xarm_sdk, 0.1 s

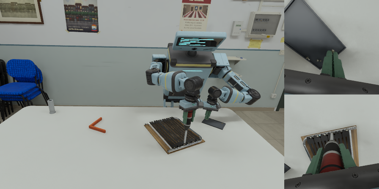R 648 -137 191, 0 1 -100, 42 -91 -1, 37. L 350 105 34, 3 -11 -99, -7 -99 11, 2. Base. Camera 1411 -408 654, -92 2 -38, 1 100 2
right.set_servo_cartesian([648.3, -136.9, 191.3, -179.5, -0.1, 25.0])
right.set_gripper_position(285)
left.set_servo_cartesian([350.0, 105.1, 33.5, 173.7, -1.9, -4.0])
left.set_gripper_position(13)
base.move(0.0, 0.0, 0.0)

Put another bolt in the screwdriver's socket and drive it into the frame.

right.set_servo_cartesian([631.8, -132.9, 195.2, -176.6, 0.1, 20.5])
right.set_gripper_position(208)
left.set_servo_cartesian([368.4, 81.4, 42.0, 166.1, -10.0, -21.3])
left.set_gripper_position(0)
base.move(-0.1, -0.2, 0.0)
